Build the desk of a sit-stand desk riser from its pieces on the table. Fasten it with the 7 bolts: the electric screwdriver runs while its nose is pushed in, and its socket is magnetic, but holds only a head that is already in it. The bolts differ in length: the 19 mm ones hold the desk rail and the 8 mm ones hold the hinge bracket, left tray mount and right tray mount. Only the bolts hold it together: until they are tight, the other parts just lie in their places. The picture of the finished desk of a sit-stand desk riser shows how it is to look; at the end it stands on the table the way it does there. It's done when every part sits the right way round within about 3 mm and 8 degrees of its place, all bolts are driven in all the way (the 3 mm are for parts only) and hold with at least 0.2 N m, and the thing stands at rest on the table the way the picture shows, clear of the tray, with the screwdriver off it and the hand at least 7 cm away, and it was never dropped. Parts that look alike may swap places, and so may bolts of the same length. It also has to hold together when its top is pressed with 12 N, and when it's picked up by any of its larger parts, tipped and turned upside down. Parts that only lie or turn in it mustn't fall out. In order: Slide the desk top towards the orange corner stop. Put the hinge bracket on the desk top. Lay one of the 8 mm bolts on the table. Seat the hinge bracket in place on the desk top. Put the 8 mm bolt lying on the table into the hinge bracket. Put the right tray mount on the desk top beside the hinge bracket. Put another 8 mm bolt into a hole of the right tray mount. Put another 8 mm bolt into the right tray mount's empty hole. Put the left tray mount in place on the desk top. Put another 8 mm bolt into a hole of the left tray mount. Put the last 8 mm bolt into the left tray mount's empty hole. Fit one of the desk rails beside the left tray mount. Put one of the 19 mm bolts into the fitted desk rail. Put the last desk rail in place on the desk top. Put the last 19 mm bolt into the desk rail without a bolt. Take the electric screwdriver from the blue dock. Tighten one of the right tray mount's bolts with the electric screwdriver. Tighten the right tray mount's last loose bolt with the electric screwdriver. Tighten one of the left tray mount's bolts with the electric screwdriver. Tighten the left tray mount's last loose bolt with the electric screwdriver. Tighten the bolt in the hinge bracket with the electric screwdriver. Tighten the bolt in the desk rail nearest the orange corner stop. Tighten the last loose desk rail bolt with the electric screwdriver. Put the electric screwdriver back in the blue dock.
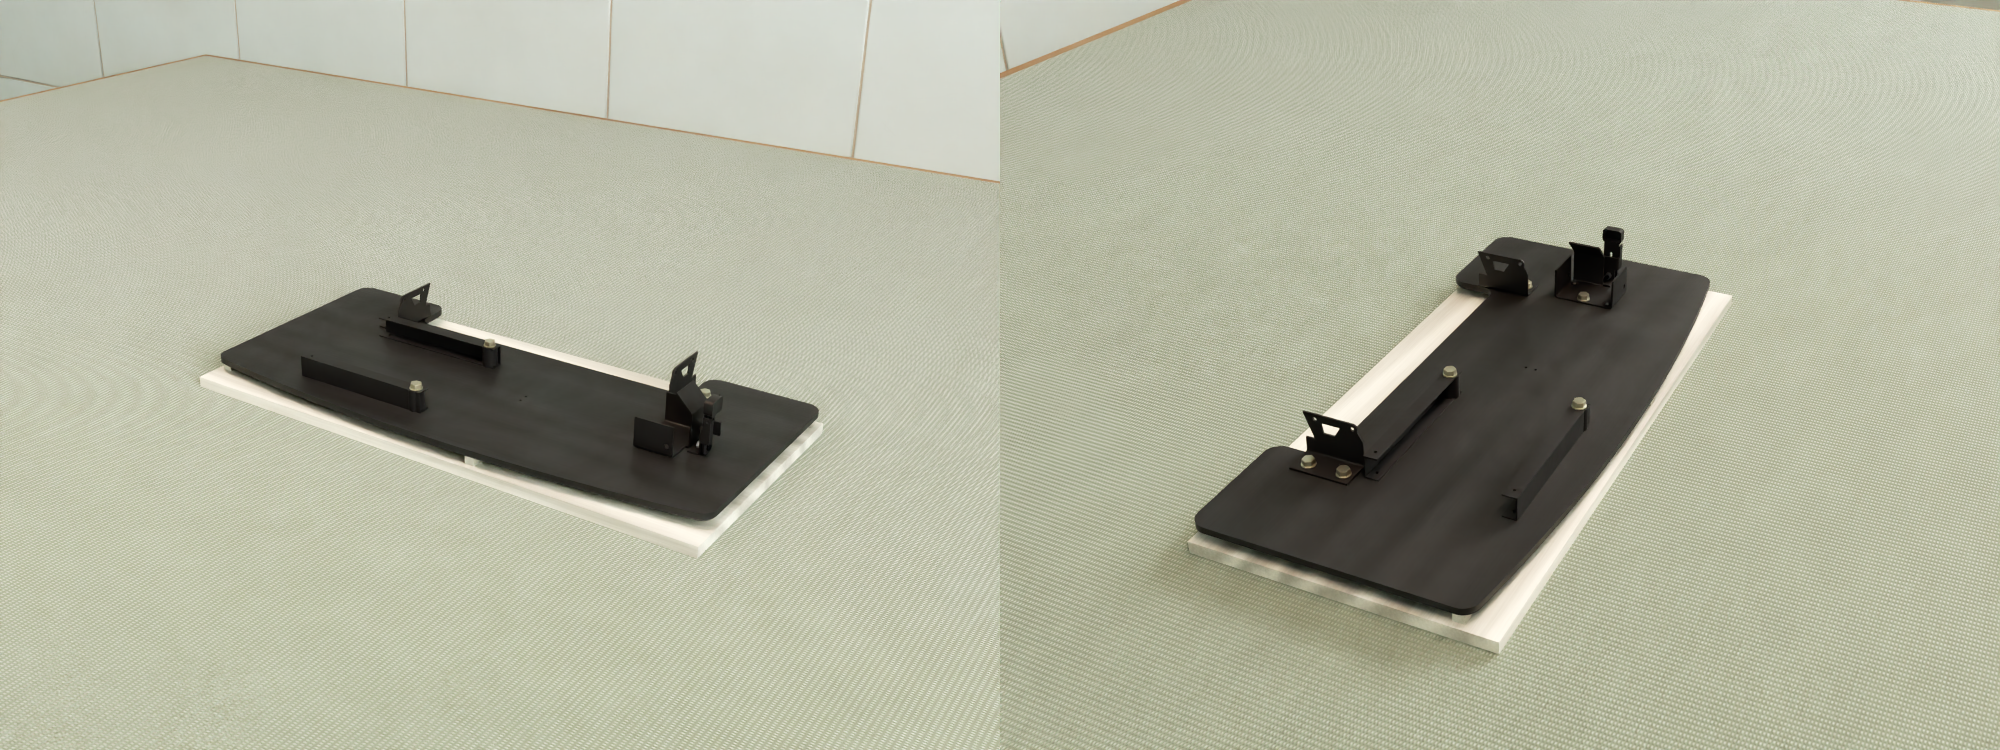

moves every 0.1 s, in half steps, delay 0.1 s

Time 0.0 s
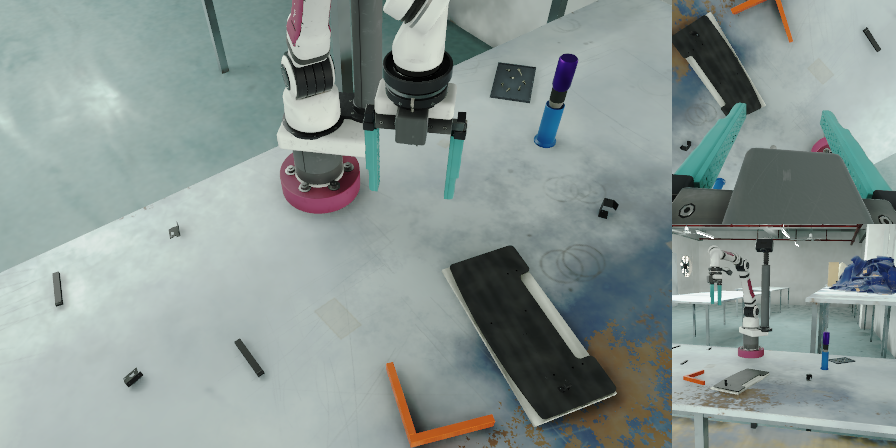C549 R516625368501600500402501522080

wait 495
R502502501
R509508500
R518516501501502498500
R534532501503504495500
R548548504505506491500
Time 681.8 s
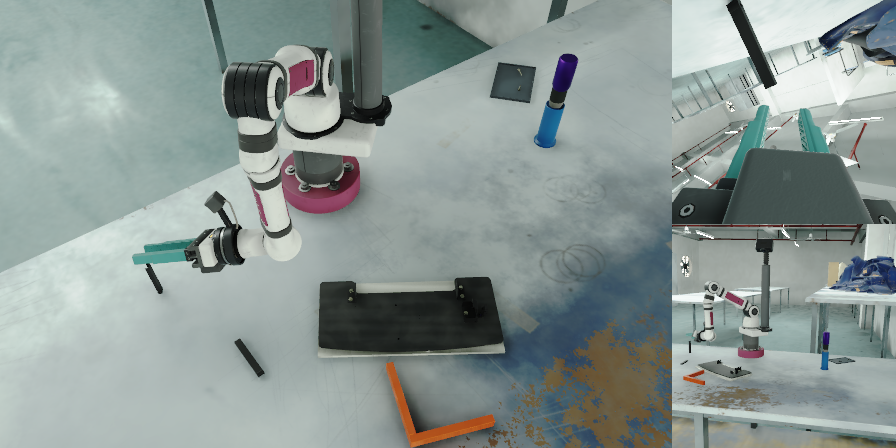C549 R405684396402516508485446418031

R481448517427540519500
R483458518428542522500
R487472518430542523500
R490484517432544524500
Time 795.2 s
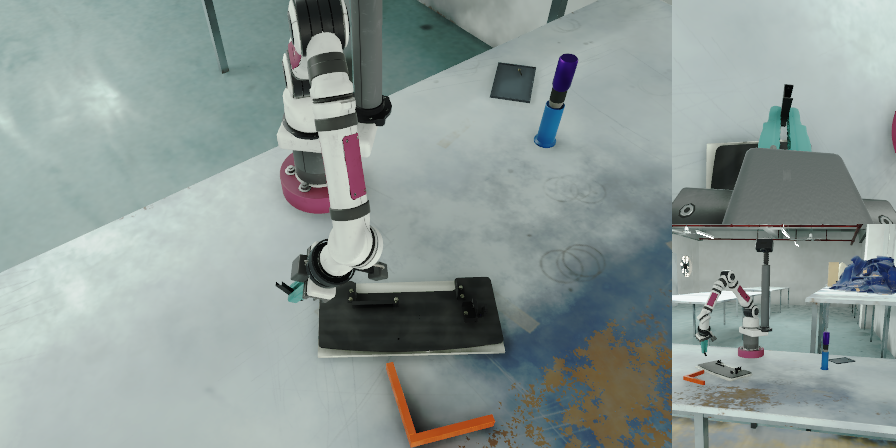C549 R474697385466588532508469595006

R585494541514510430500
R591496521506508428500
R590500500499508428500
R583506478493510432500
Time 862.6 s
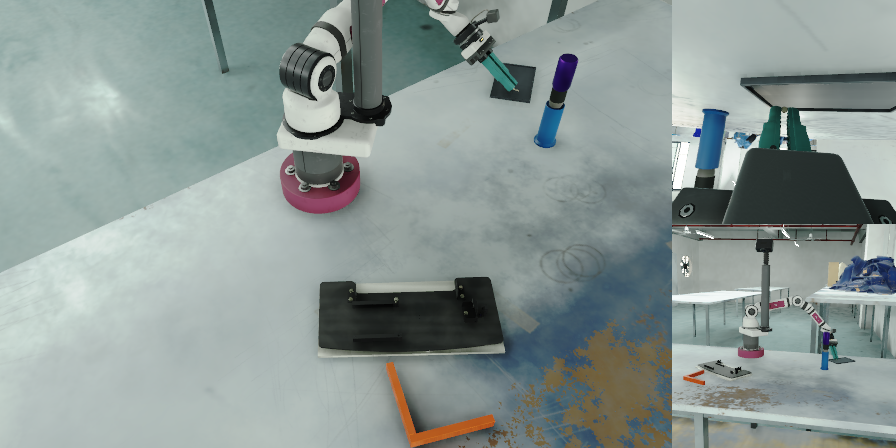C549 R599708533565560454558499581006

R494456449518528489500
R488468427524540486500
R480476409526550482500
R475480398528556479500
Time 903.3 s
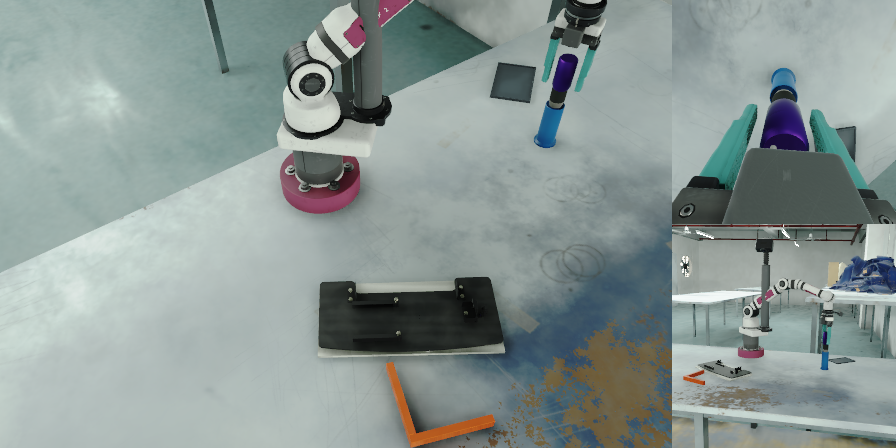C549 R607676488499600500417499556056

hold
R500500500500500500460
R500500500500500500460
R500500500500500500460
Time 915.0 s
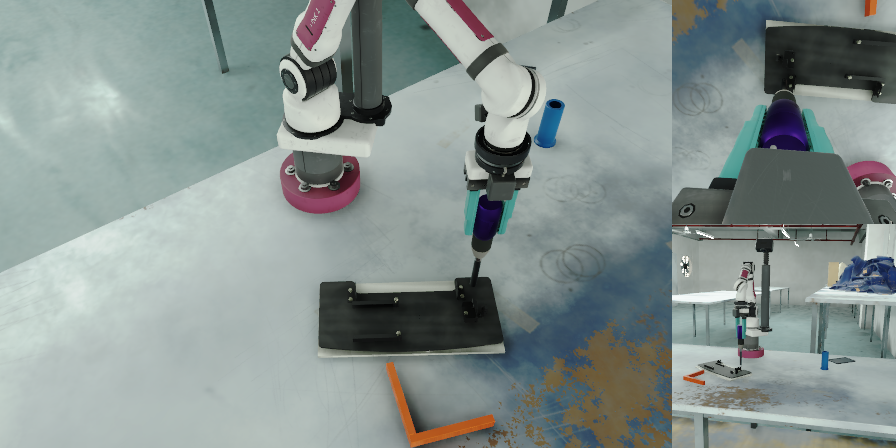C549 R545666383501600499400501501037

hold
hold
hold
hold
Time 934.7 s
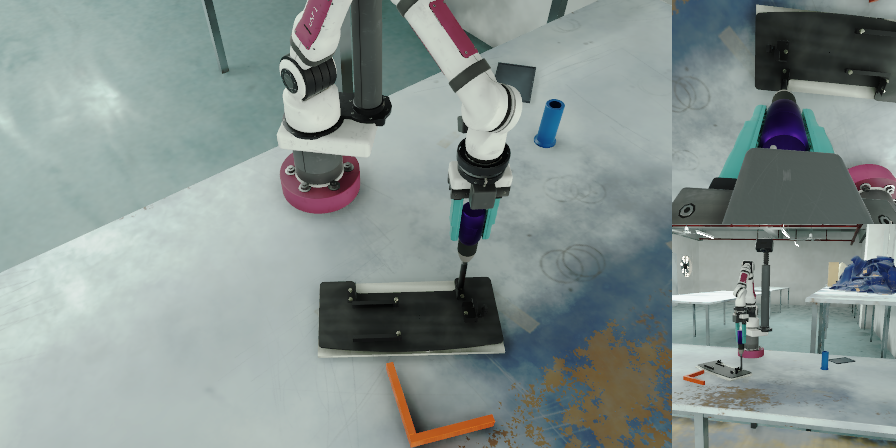C549 R543673387502600501400502501037

hold
hold
R500498500
hold
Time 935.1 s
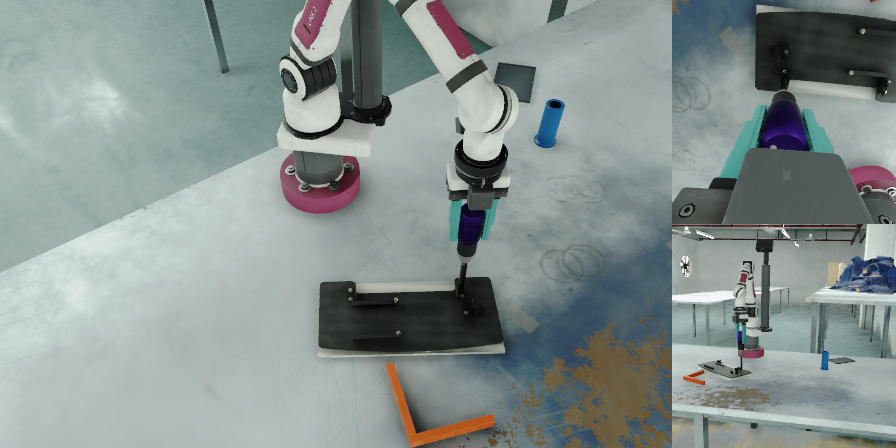C549 R543673387503600501400503501037

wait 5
R500500500
R500502500
R500502500
R500504500
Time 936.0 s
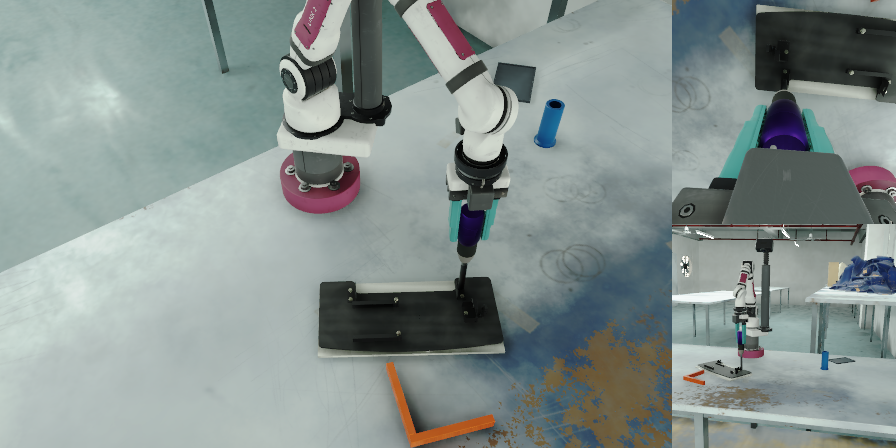C549 R543673387503600501400503501037

hold
R500506500
R500506500
R500506500
hold
R500506500
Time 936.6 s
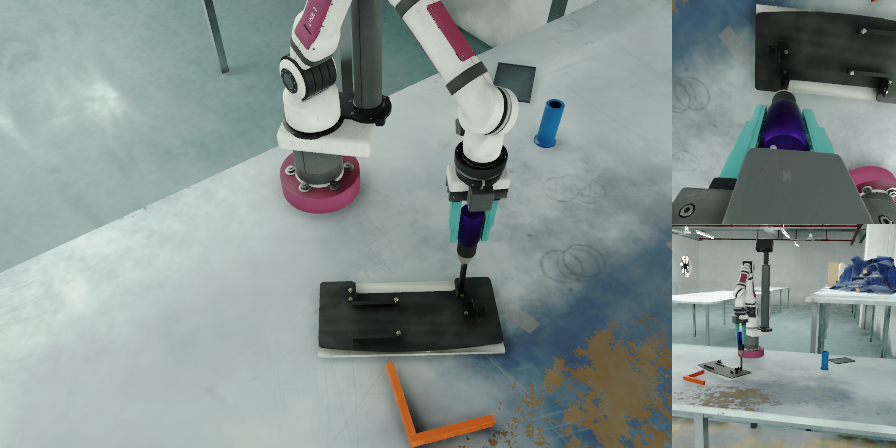C549 R543674387503600501400503501037

hold
hold
hold
hold
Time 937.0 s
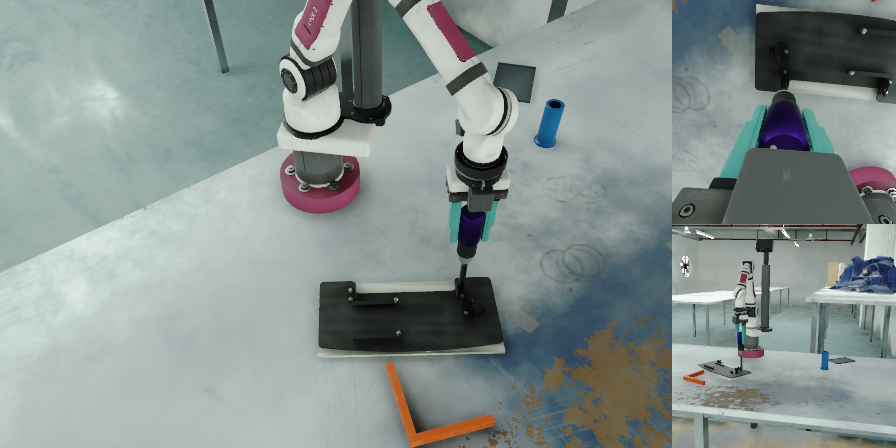C549 R543674387503600501400503501037

hold
hold
R500506500
hold
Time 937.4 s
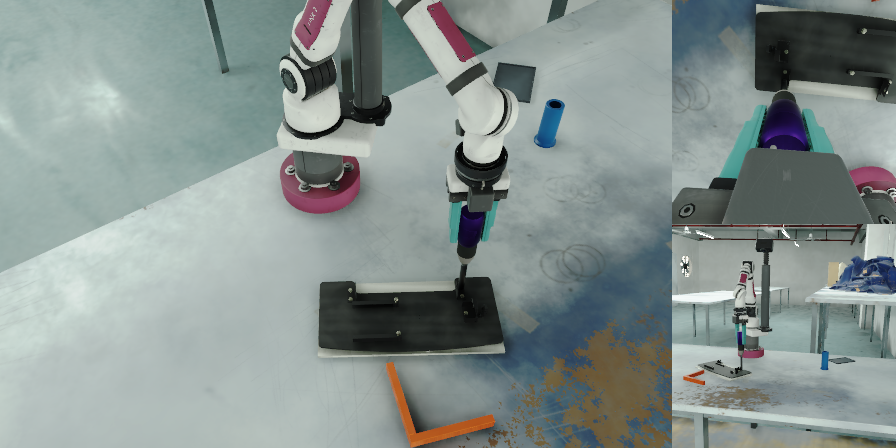C549 R543674387503600501400503501037

hold
hold
hold
R500506500
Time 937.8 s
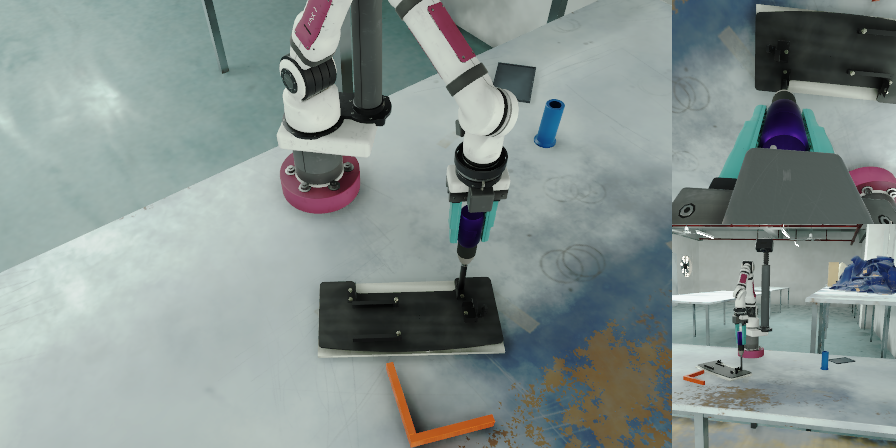C549 R543674387503600501400503501037

hold
hold
hold
hold
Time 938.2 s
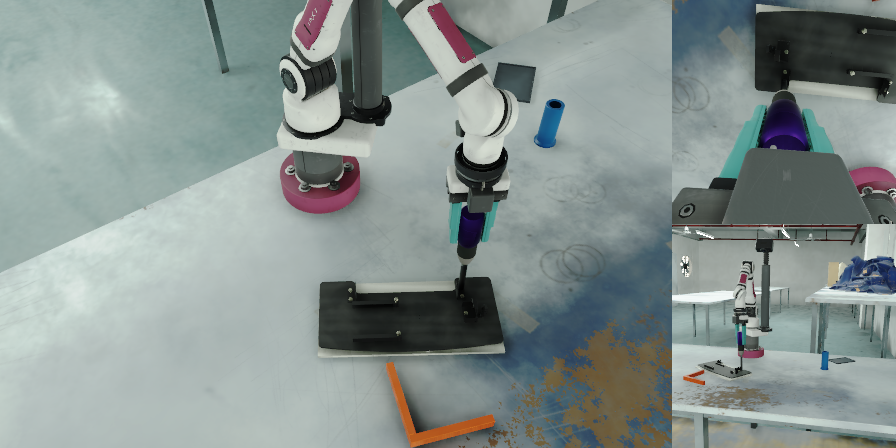C549 R543674387503600501400503501037

R499506502
hold
R500506500
R500506500
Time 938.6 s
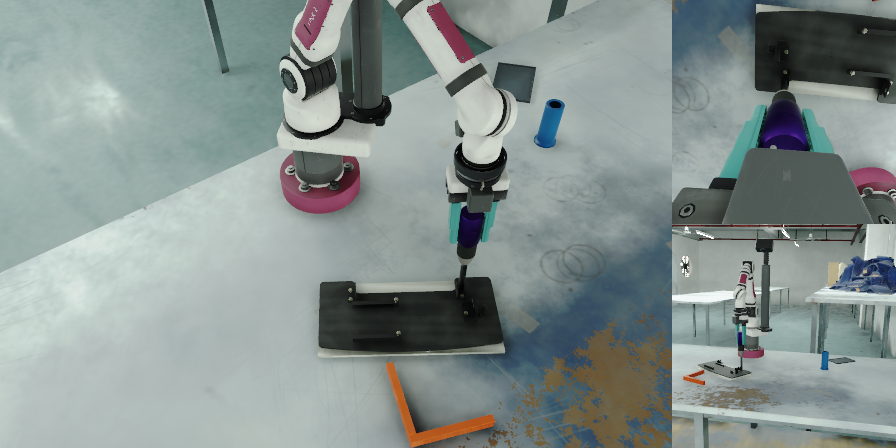C549 R543674387503600501400503501037

hold
hold
R500506500
hold
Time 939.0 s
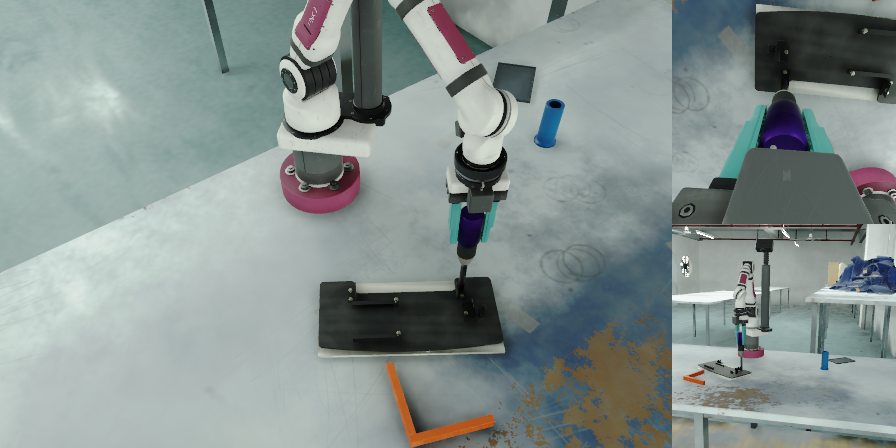C549 R543675387503600501400503501037

hold
R498506499
hold
R500506500
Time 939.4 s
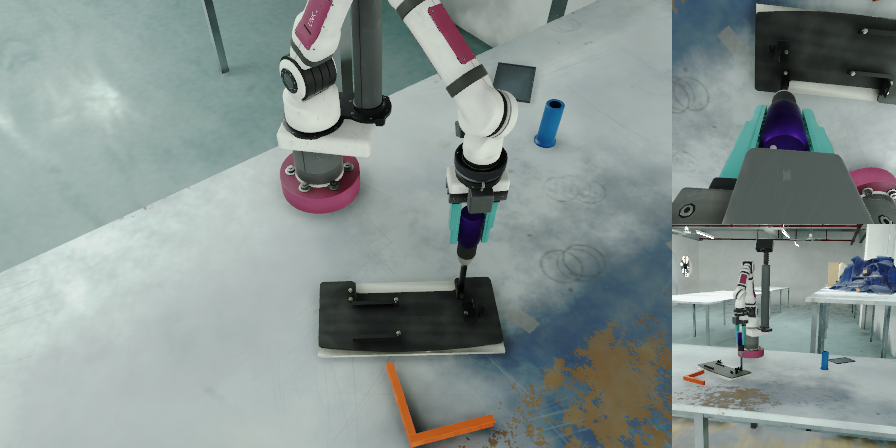C549 R543675387503600501400503501037

hold
hold
hold
hold
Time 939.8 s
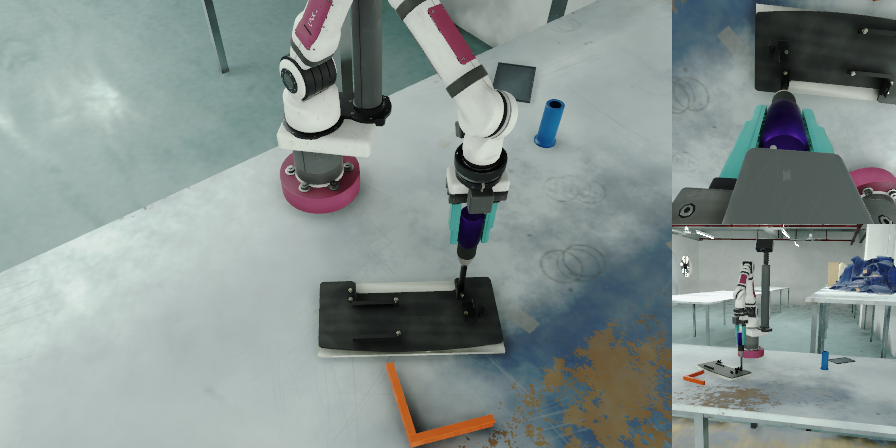C549 R543675387503600501400503501037

hold
hold
hold
hold
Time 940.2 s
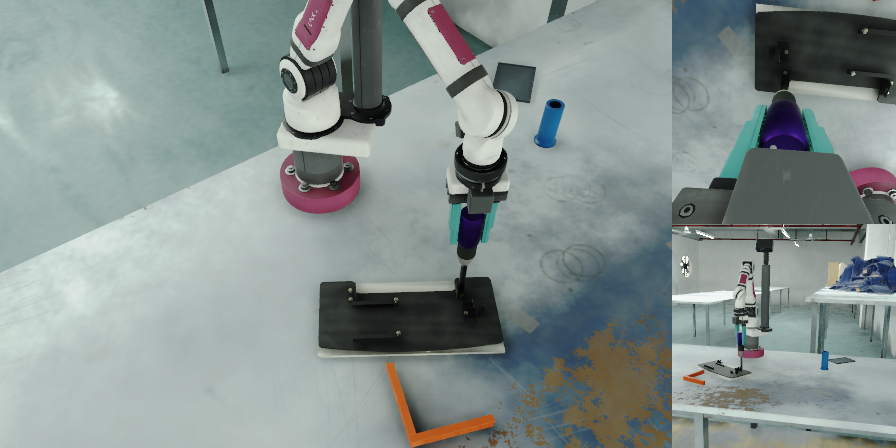C549 R543675387503600501400503501037

hold
hold
hold
hold
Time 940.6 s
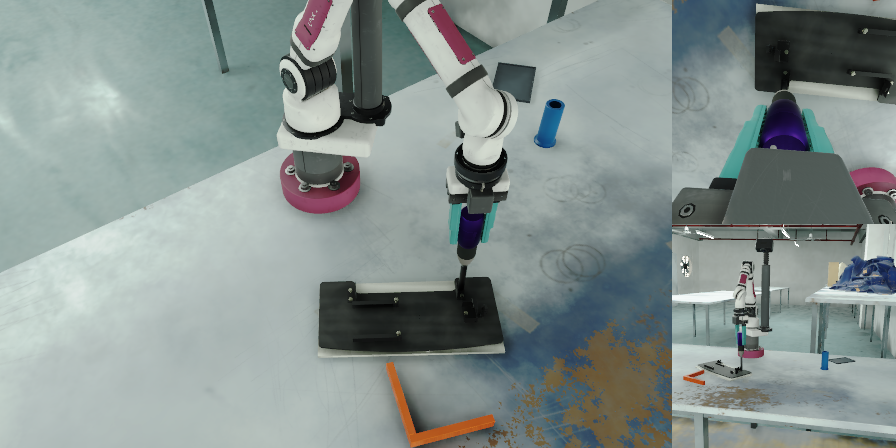C549 R543675387503600501400503501037

hold
hold
hold
hold
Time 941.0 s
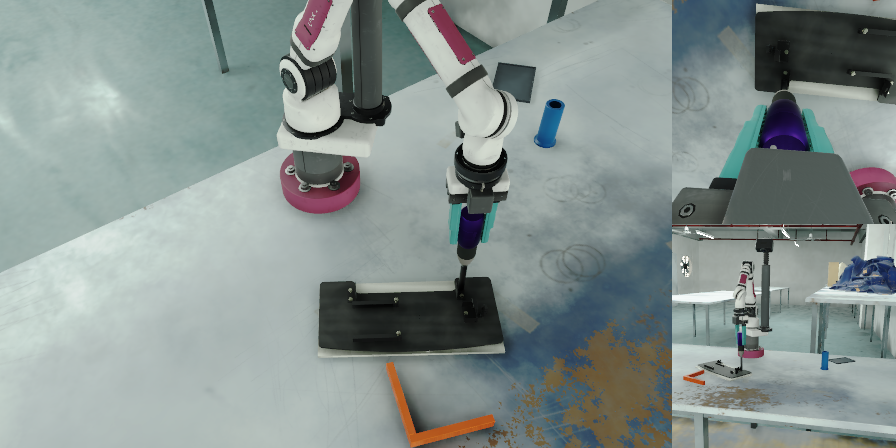C549 R543675387503600501400503501037

hold
hold
R499504502
R499500502
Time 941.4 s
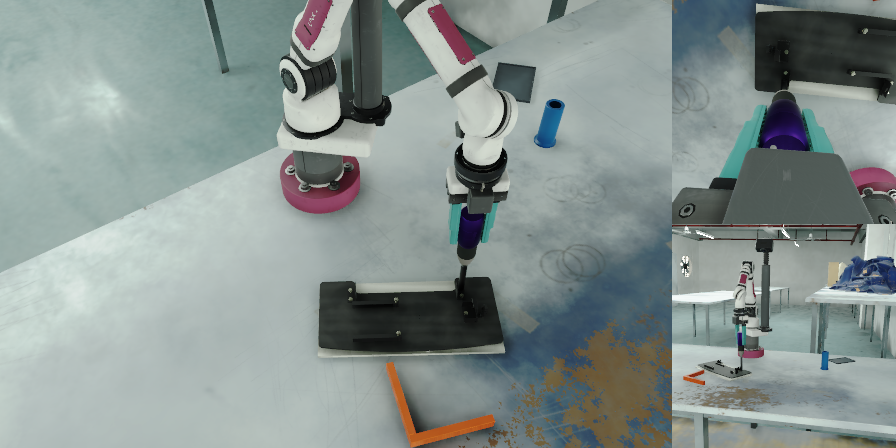C549 R543675387503600501400503501037

R500498500
R500500500501500503500
R504500500
R506502501499500506500
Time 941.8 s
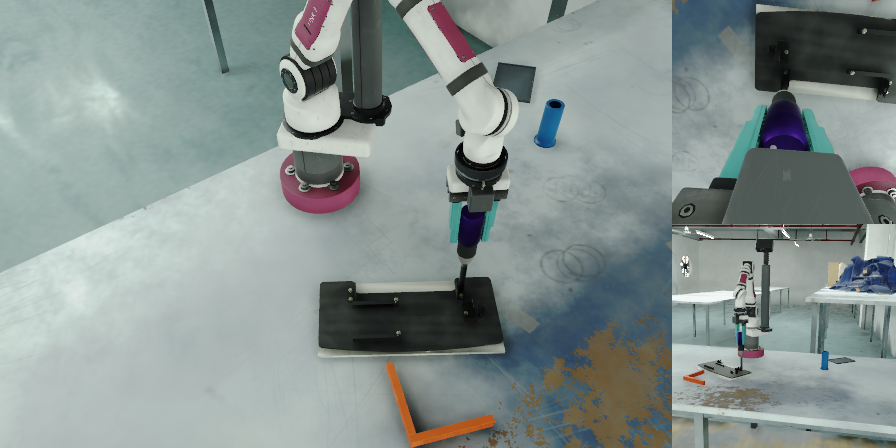C549 R543674387502600501400502501037

R510502499500500509500
R512502500500500509500
R513502498500500509500
R514502499500500509500
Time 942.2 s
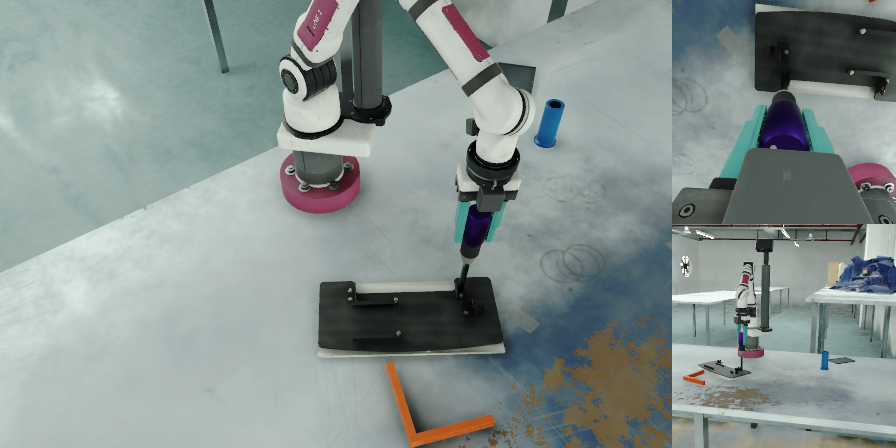C549 R545674387497600501400497501037

R514502499499500511500
R513502501499500511500
R513502501500500509500
R513502501500500509500
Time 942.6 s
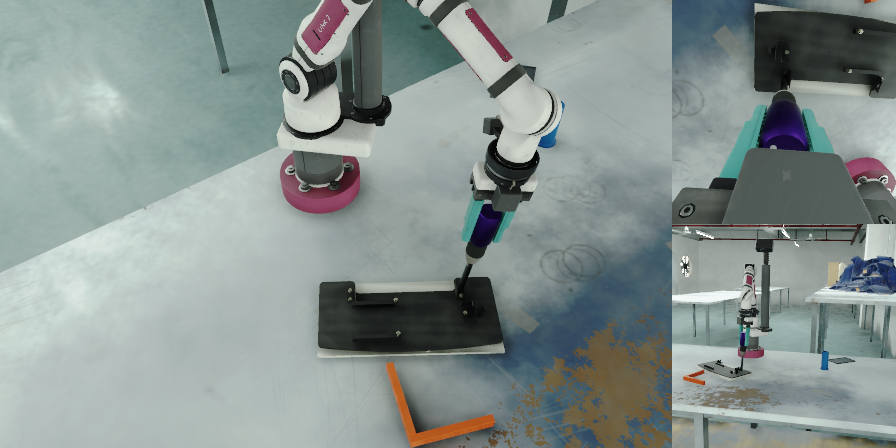C549 R548674387487599501401487501037

R514504499500500509500
R516504500500500509500
R516504500500500509500
R516504500500500509500
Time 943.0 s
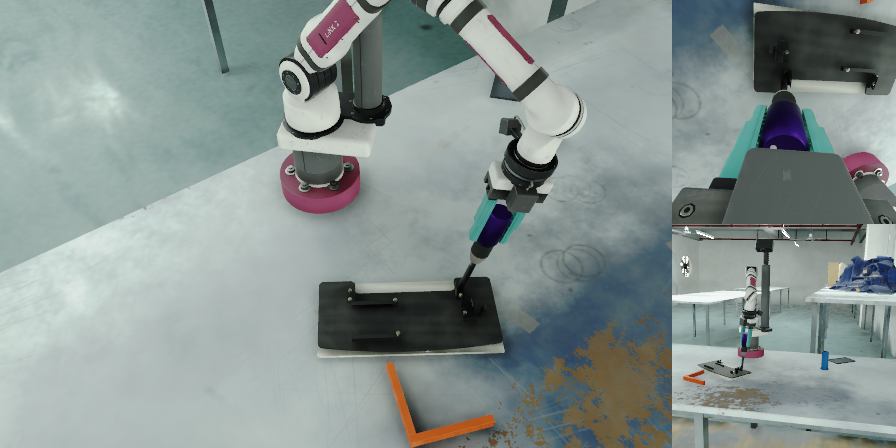C549 R551674387480598501402480501037

R514504499500500509500
R514504499501500507500
R514504499501500507500
R515506502500500509500
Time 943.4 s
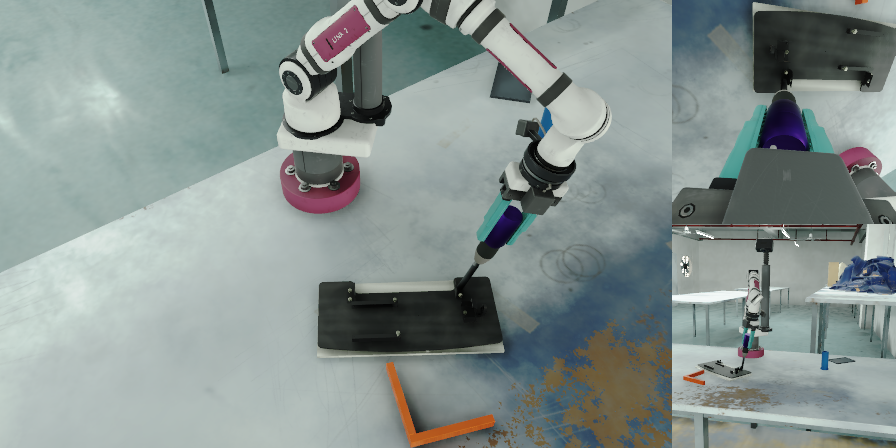C549 R554675387471596502404471501037

R515506502500500509500
R513504501499500506500
R510504499501500503500
R508502498502500501500
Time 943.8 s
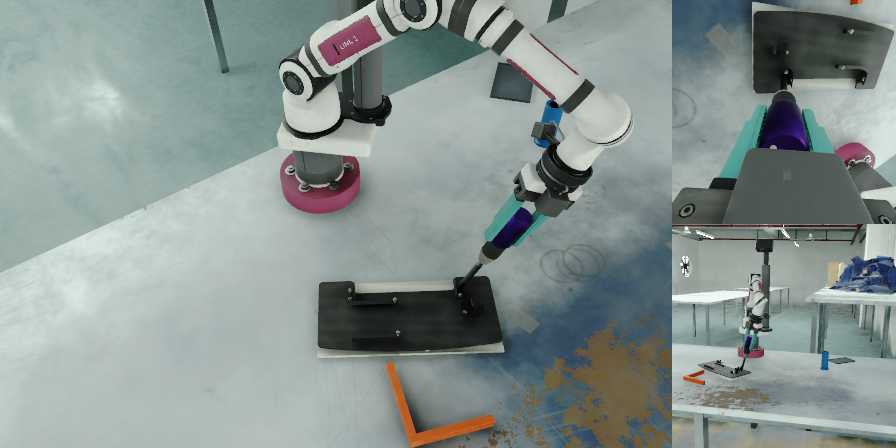C549 R557676388464593501407464501037

hold
R503498499499498497500
R503496499
R503492499499500497500
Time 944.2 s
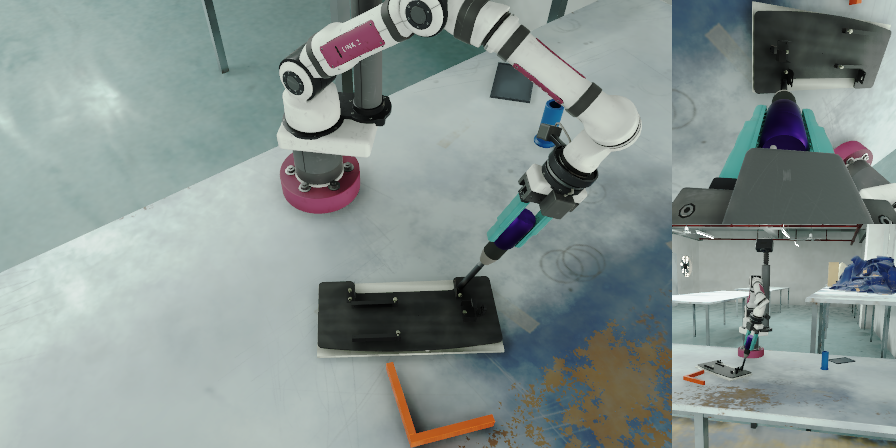C549 R557676387463593502407463500037

R503490499
R500484500
R500472500
R497464498501500498500
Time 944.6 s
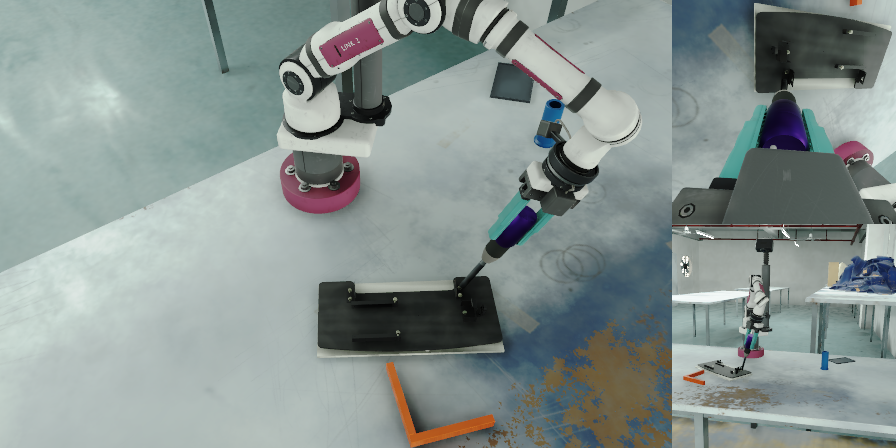C549 R558674387464593501407464501037

R491466495502498497500
R484474491503498490500
R473484487504498481500
R465490485503498474500
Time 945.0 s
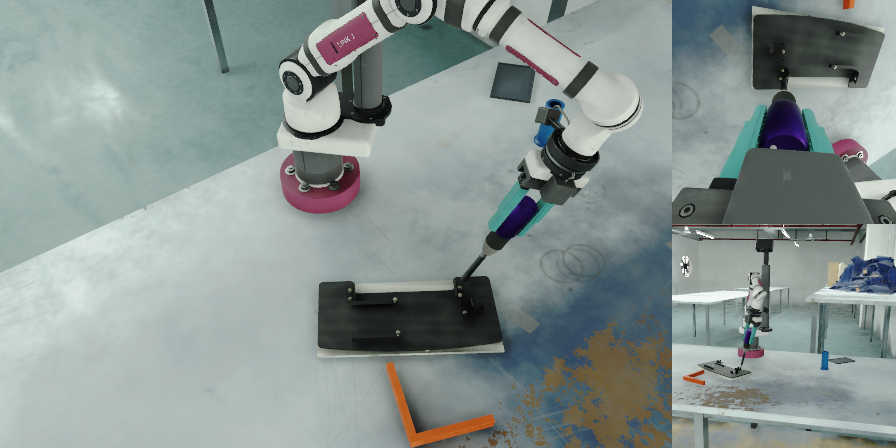C549 R556668386467594502406467499037

R460490485502498471500
R461490487501500470500
R465490489498504471500
R472490493495504476500
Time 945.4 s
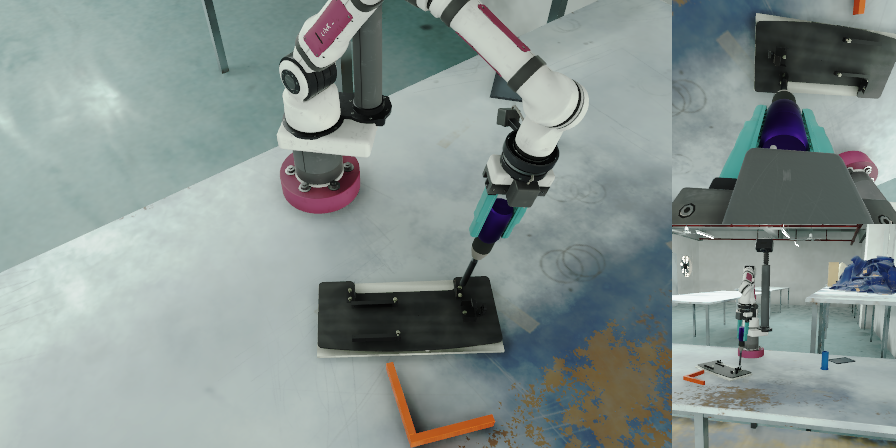C549 R547666383490599503400490498037

R480492495496504486500
R490494497497502494500
R497498498
hold
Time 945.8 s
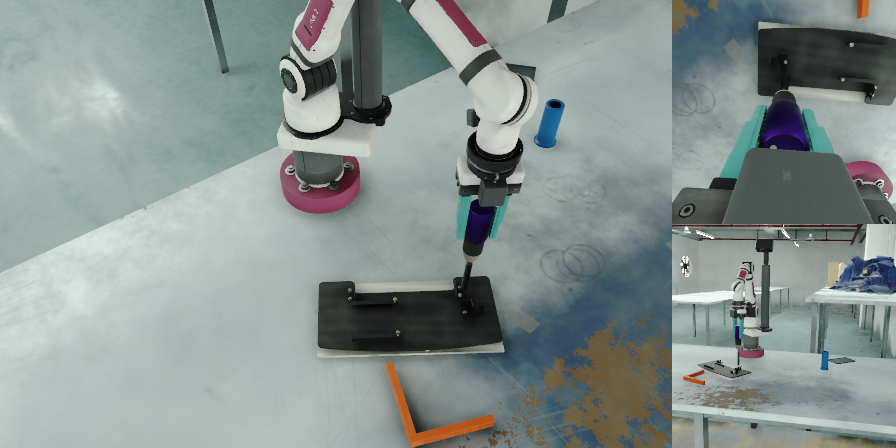C549 R544665382500600501400500501037

hold
hold
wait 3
R500498500501500498500
hold
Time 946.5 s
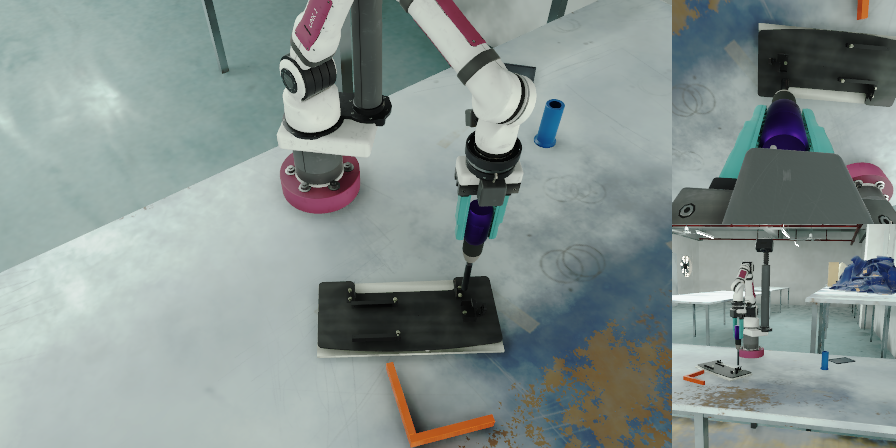C549 R544666382500600500400500501037

hold
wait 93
R498510503
R493530508
R491536508
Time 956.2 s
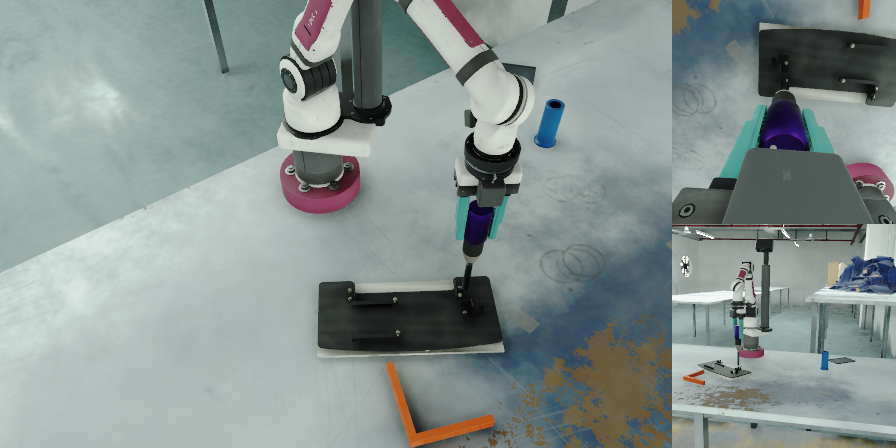C549 R543666382501600501400501501037

R493522505
hold
R500498500
hold
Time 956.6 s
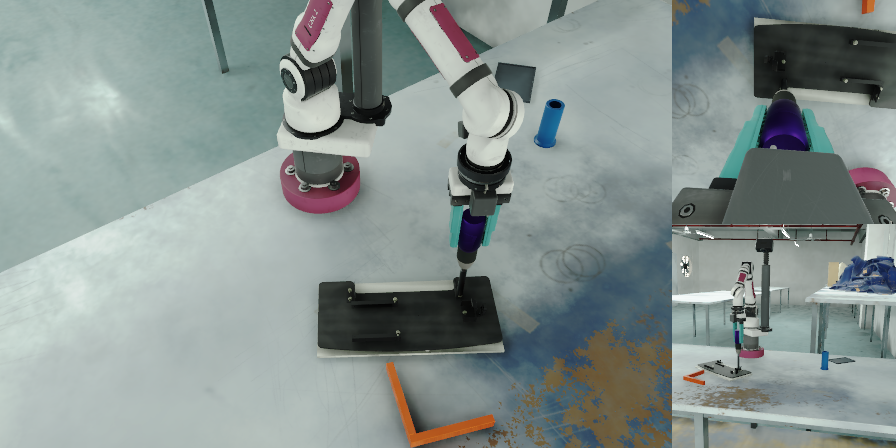C549 R542672383501600501400501501037

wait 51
R501500498
R501500498501498498500
hold
hold
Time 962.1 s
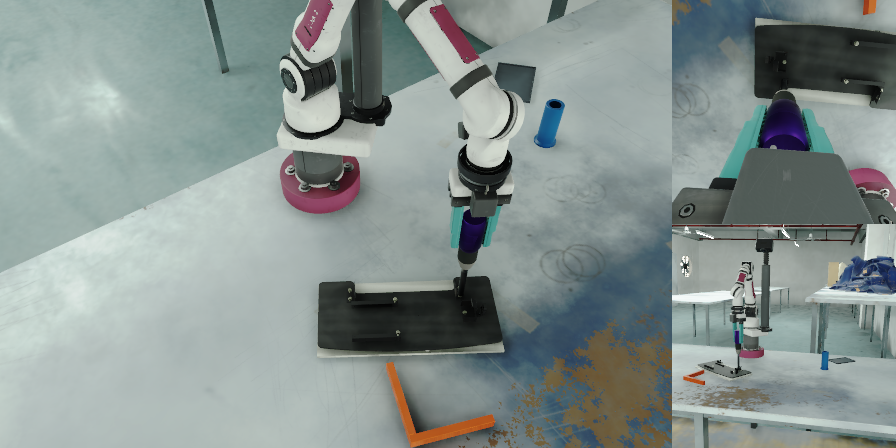C549 R542672383502600501400502500037

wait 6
R500500500
R501502498502502501500
R501504498
hold
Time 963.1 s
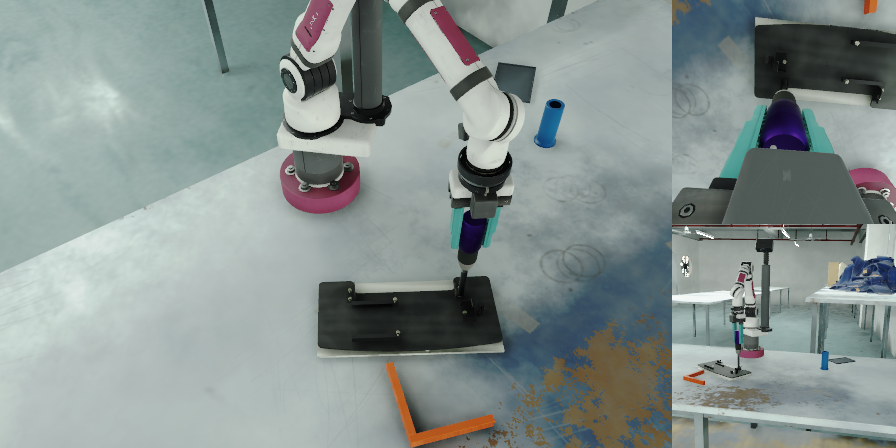C549 R542672383501600502400501501037

R500502500
R500500500
hold
hold
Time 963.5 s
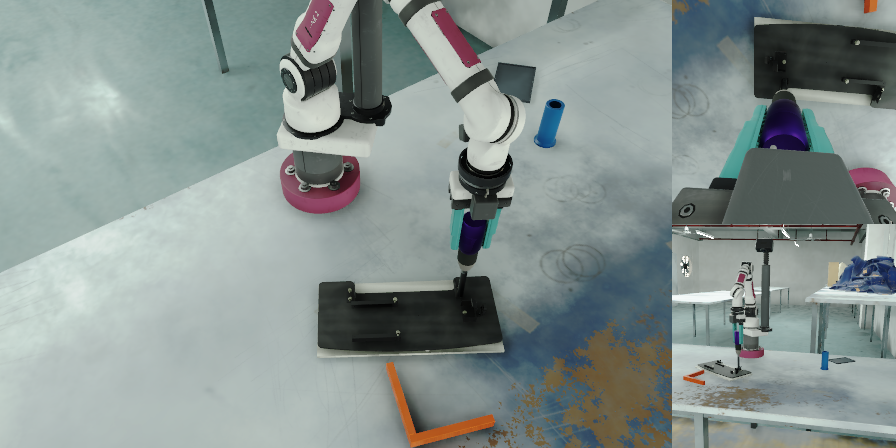C549 R542673383501600502400501501037

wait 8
R503500499
hold
hold
hold
R504500497
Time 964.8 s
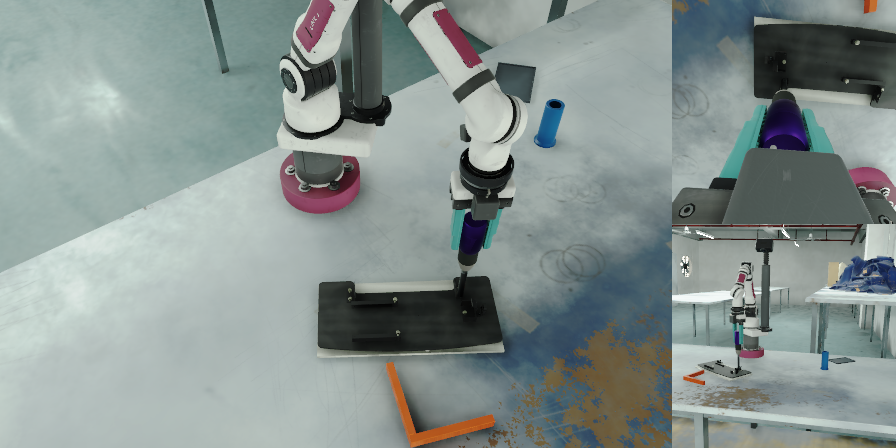C549 R543673383500600502400500501037

hold
hold
R503500499
R504500497
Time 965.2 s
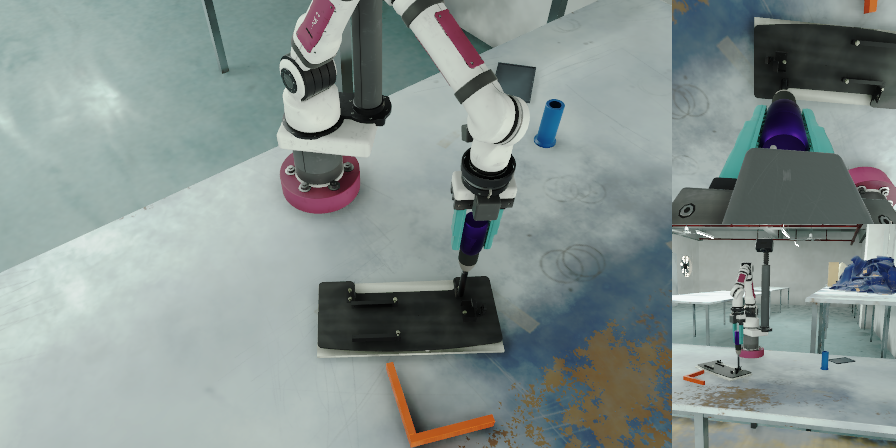C549 R543673383500600502400500501037

hold
hold
hold
hold
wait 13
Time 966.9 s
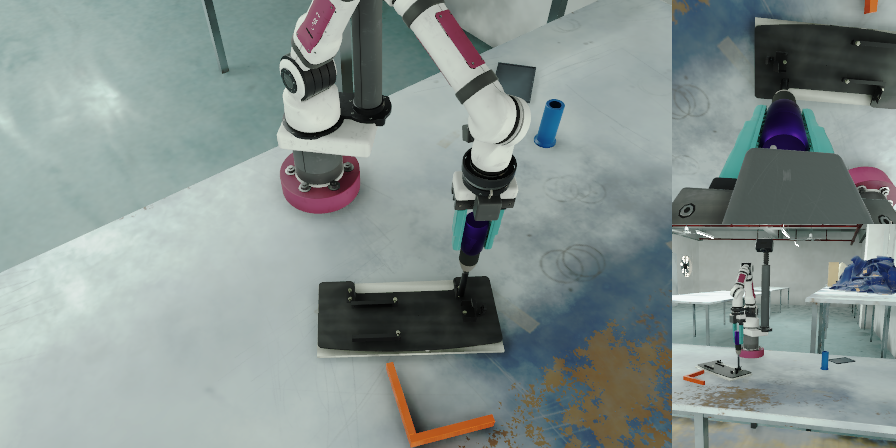C549 R543673383500600502400500501037

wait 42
R498498499498500499500
R497494501500500500500
R496494503
R497496501
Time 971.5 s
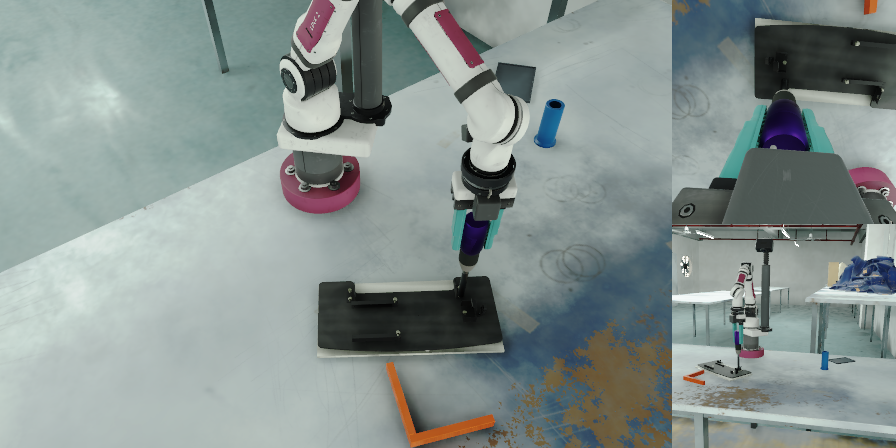C549 R543672383500600502400500501037

hold
hold
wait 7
R502488501
R504464497498500499500
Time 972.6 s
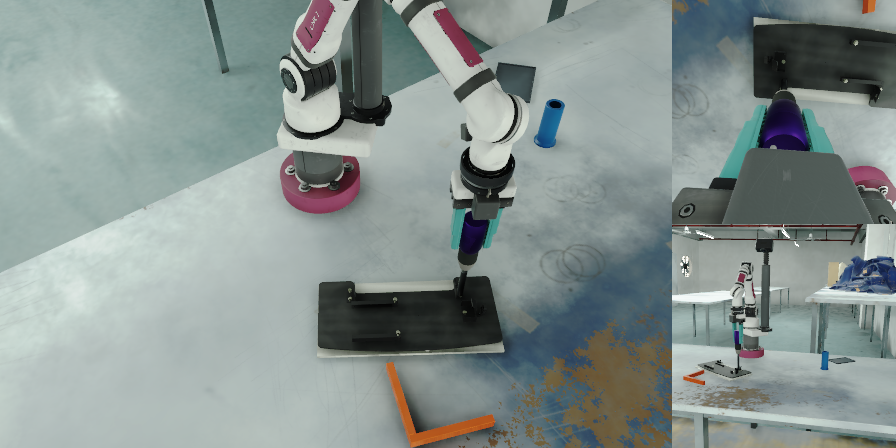C549 R543672383500600502400500501037

R504456497496498500500
R503472499
hold
R500498500
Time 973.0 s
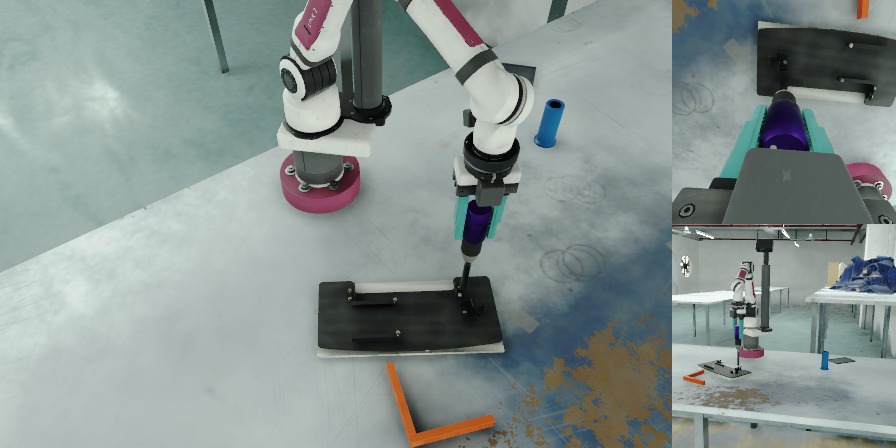C549 R543666382500600500400500500037

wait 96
R500500500
R499510502501500498500
R494528506
R493534508499500497500
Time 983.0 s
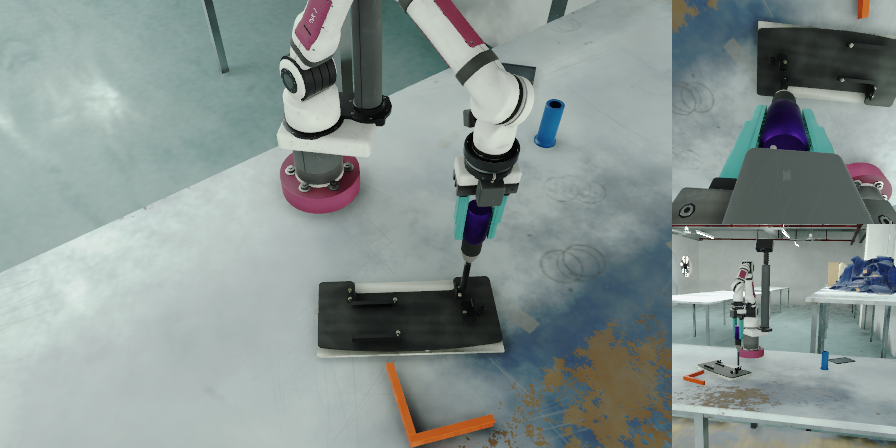C549 R543667383501600501400501500036

R495522504
hold
hold
hold
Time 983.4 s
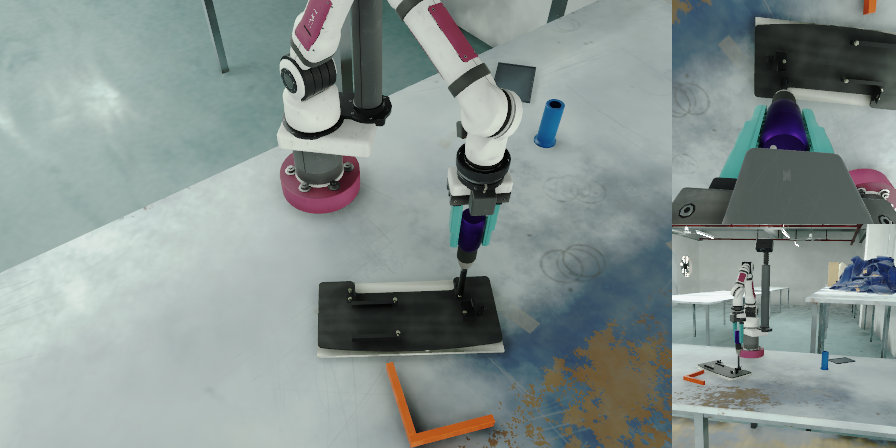C549 R542672384502600500400502500037

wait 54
R501500503
R502500505497498501500
R501500503
hold
hold
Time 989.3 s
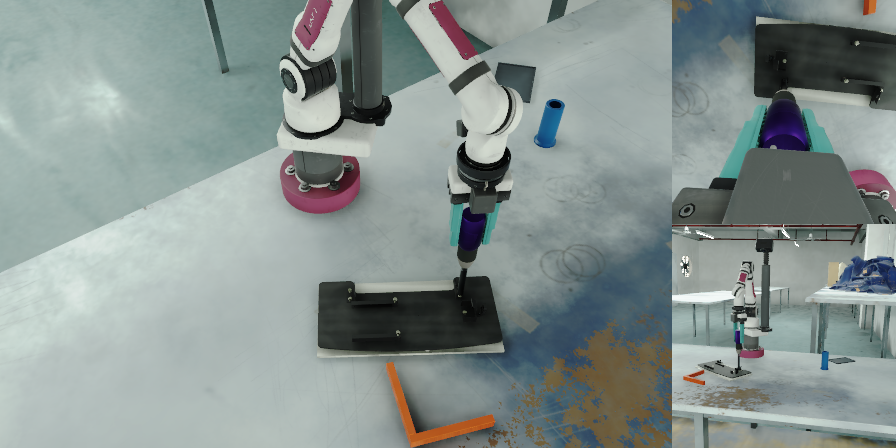C549 R542672384501600499400501499037

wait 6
R501500503
R501504503497498501500
R501504503
hold
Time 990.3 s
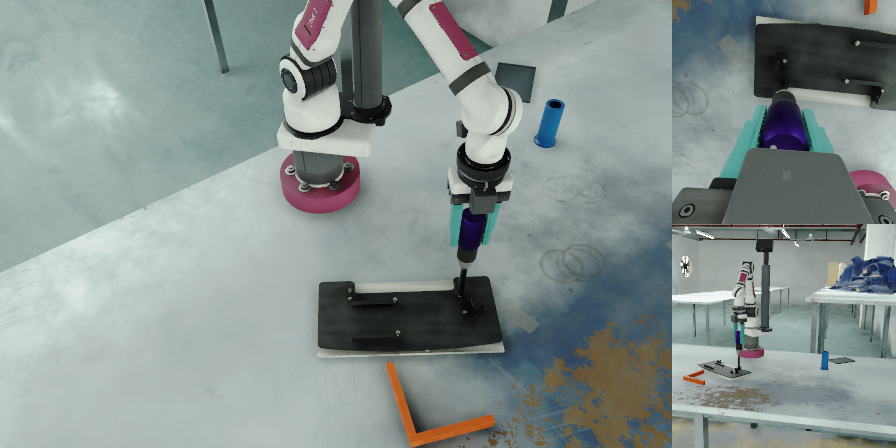C549 R542673384501600498400501498037

hold
hold
hold
hold
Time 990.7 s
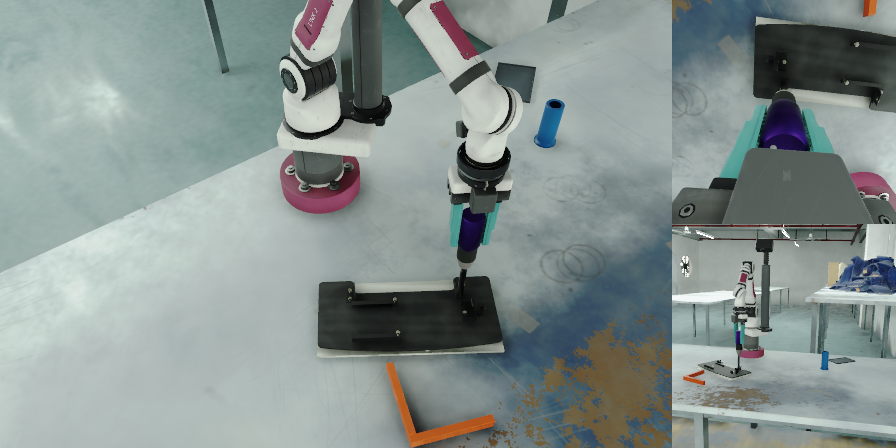C549 R542673384501600498400501498037

hold
hold
hold
hold
